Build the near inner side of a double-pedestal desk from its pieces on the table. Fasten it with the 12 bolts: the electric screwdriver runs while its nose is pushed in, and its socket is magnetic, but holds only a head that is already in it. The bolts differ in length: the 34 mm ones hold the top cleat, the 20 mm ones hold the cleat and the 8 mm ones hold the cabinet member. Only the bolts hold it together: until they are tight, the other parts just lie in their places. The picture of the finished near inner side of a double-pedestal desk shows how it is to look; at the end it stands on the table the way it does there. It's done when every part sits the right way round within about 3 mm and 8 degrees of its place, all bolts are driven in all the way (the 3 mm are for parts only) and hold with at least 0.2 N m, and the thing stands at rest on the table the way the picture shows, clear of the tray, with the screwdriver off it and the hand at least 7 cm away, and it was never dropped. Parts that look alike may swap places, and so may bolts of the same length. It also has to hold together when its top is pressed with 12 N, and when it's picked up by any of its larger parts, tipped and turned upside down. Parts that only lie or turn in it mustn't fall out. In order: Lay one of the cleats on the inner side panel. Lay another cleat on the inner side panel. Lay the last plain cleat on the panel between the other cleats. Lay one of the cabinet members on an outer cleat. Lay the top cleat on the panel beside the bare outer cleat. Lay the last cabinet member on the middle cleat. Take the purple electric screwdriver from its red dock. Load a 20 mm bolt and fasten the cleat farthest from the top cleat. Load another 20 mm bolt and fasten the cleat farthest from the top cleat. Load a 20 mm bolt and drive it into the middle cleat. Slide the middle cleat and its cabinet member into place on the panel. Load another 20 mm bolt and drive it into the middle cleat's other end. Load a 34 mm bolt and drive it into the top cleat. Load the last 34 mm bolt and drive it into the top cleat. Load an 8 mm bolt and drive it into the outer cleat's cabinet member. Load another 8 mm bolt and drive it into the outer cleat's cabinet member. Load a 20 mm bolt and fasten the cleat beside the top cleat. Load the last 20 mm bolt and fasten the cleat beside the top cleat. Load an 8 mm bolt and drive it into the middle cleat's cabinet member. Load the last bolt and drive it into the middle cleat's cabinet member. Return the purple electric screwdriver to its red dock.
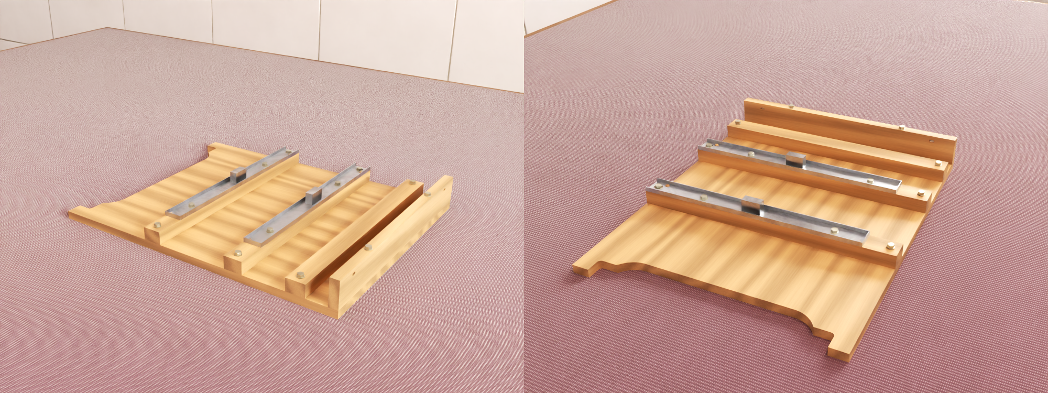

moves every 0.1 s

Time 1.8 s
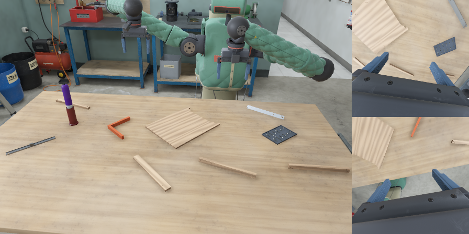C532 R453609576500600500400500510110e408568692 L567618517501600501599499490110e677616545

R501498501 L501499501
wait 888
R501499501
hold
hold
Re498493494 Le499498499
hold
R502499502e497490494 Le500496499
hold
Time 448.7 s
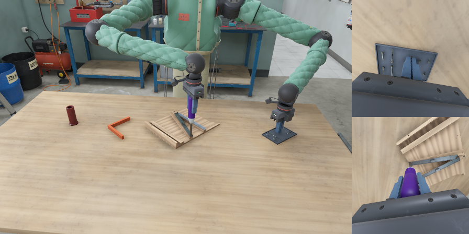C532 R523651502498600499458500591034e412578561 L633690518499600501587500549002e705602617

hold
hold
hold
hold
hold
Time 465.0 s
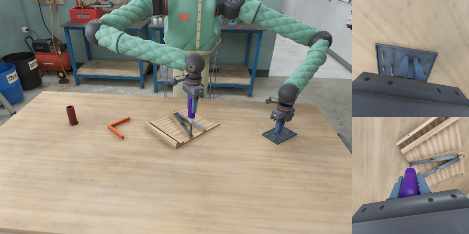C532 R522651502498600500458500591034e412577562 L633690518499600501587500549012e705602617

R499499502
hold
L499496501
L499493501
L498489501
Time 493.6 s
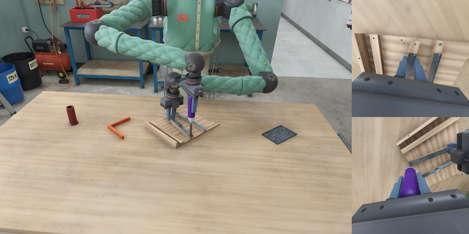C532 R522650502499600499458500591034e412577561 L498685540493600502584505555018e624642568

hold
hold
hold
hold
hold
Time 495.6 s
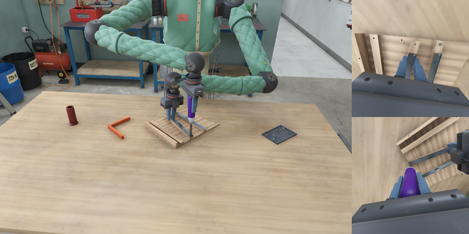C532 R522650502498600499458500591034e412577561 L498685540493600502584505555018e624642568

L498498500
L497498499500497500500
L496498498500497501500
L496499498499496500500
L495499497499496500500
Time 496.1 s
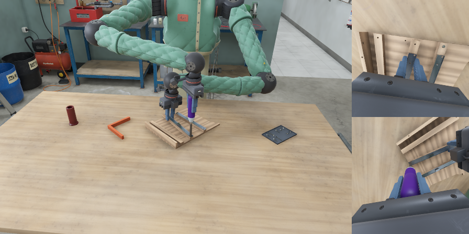C532 R522650502498600499458500591034e413577561 L496685538493600502581505559018e622643568

L495498497500496500500
L496498497500496500500
L496499497500496500500
L496498497499496500500
L496498497500496500500
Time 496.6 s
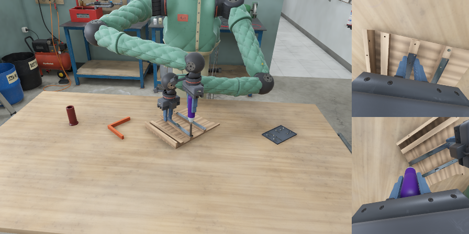C532 R522650502499600499458500591034e412577561 L493685536493600502577505564018e619644567

L496499498500497500500
L497500499500497499500
L499501500500499498500
L500501500501500497500
L500501501501500497500
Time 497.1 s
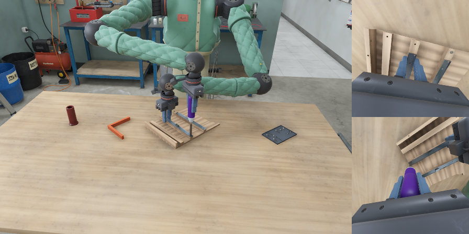C532 R522650502499600499458500591034e412577561 L492685536496600502575502566018e616644566

L500501501501500497500
L500501501501500498500
hold
L501499501500500499500
hold
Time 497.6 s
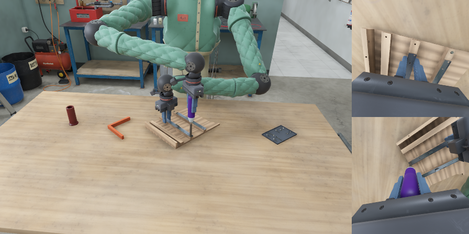C532 R522650502499600499458500591034e412577561 L493686536499600503575498566018e614643566

hold
hold
hold
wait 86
L500500501
L500501501
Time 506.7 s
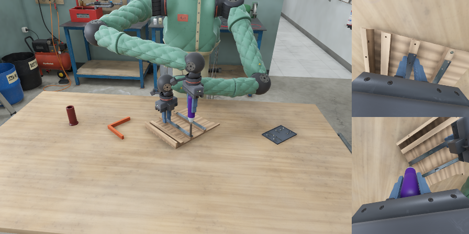C532 R522650502499600499458500591034e412577561 L493686536499600503575498566018e614643566

L500502500499500499500
L500502500
L500501501499500500500
L500500501
hold
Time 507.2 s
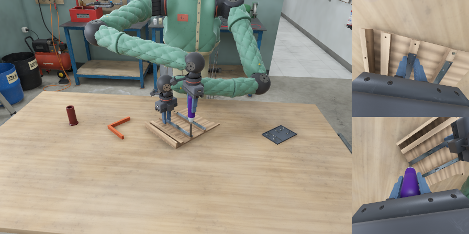C532 R522650502498600499458500591034e412577561 L492687535500600502575499566018e614644566

hold
hold
hold
hold
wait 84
R500502501
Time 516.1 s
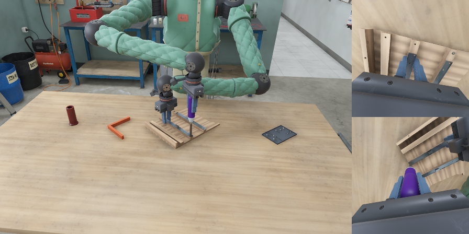C532 R522650502498600499458500591034e412577561 L492687535500600502575499566018e614643566

hold
R500502501
R500502501
R500503502
hold
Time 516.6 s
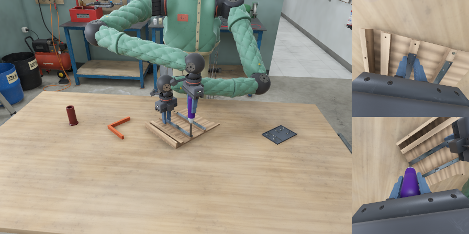C532 R522651502498600499458500591034e413578561 L492687535500600502575499566018e614643566

hold
R499503501
hold
hold
R500502501
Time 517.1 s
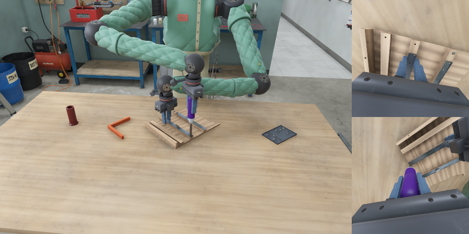C532 R522651502499600499458500591034e412578561 L492687535500600502575499566018e614644566

R500503501
hold
hold
hold
R500503502
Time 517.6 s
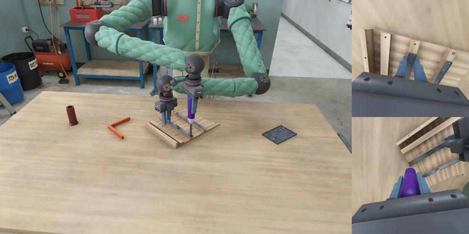C532 R522651502499600499458500591033e413578561 L492687535500600502575499566018e614644566

hold
hold
hold
hold
Re504519501
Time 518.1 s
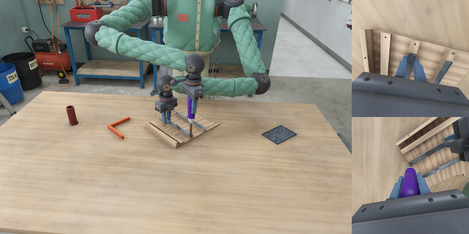C532 R522651502498600499458500591033e413578561 L492687535500600502575499566018e614644566

hold
hold
hold
hold
R500503501
hold
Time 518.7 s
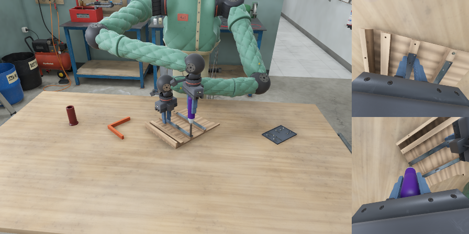C532 R522651502498600499458500591033e413582562 L492687535500600501575499566018e614643566

hold
hold
hold
hold
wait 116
L500500501500499500514
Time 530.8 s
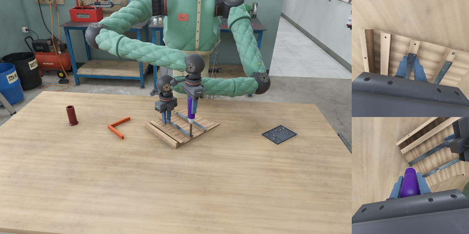C532 R522651502498600499459500591033e413582562 L492687535500600501575499566018e614643566

L500500501500499500510
hold
hold
hold
hold
